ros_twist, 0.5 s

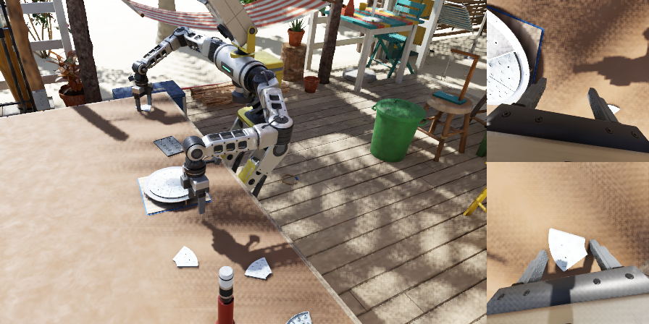R 377 -448 13, 0 0 -100, -79 -61 0, 80. L 449 480 83, 0 0 -100, -1 100 0, 78. Base. Camera 773 1367 873, -40 -73 -55, -88 46 4

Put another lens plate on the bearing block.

right_twist: {linear: {x: 0.001, y: 0.000, z: 0.002}, angular: {x: 0.00, y: 0.00, z: 0.00}}
right_gripper: {position: 0.053}
left_twist: {linear: {x: 0.000, y: 0.000, z: 0.004}, angular: {x: 0.00, y: 0.00, z: 0.00}}
left_gripper: {position: 0.078}
cmd_vel: {linear: {x: 0.000, y: 0.000}, angular: {z: 0.000}}
